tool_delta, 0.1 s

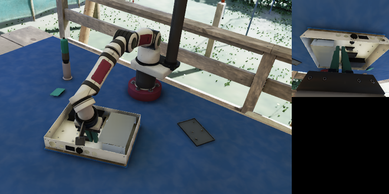R -122 686 672, 6 94 33, -98 -1 20, 6. Camera 768, 6 58 81, 100 -9 0

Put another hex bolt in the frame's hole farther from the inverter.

R499483501499502500494
